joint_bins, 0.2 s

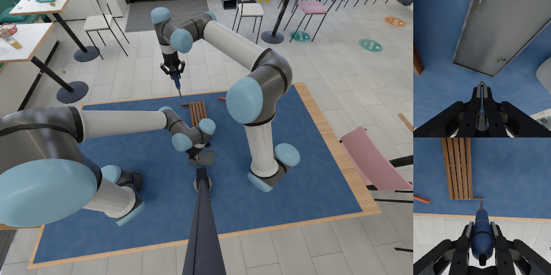R joints 33 32 59 91 90 31, 585 84 279, 0 0 -100, -5 100 0, 30. L joints 57 10 122 108 95 164, 164 57 60, -15 39 -91, -96 -29 3, 2. Camera -99 -8 843, 43 -6 -90, -13 -99 0

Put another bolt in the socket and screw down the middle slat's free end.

128 128 128 128 128 128 0 104 110 144 130 124 86 0
